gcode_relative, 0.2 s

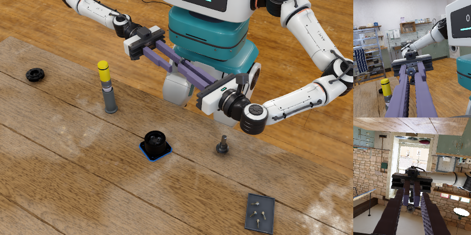R 377 49 275, 34 94 0, -94 34 3, 32. L 392 92 292, -34 -94 0, -94 34 0, 11. Base. Camera 1085 457 945, -58 -33 -74, -49 87 0

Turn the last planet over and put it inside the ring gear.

T1 G91 G1 X2.4 Y1.8 Z15.7 A0.5 B1.7 C0.0 S31.9
T2 G91 G1 X0.0 Y0.0 Z0.0 A0.0 B0.0 C0.0 S7.6
